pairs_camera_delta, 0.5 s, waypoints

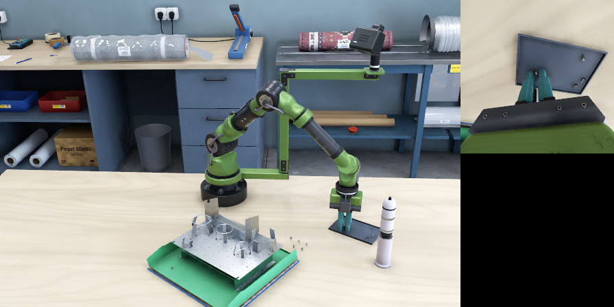R 364 232 1573, 4 90 43, 96 9 -28, 11. Camera 907, -4 -90 -42

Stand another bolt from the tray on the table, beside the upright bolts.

position x=+0 y=-9 z=-3 rotation rx=+5.1 ry=+0.9 rz=-1.3
